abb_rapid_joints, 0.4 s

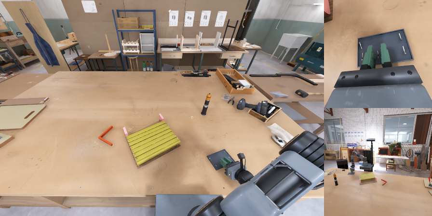R joints 61 49 129 99 64 2, 366 -212 793, 85 29 -44, 33 -95 0, 17. Torso joints 470. Base. Camera 25 167 1507, 76 1 -65, 1 -100 0
MoveAbsJ [61.4,49.2,129.1,98.9,63.5,1.9], vmax, fine, tool0;
g_MoveTo 17.1;
Set_torso [469.5];
Set_base [0.0,0.0,0.0];

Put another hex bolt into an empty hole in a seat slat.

MoveAbsJ [61.4,49.9,129.3,99.3,63.6,1.1], vmax, fine, tool0;
g_MoveTo 13.1;
Set_base [0.2,0.0,0.0];
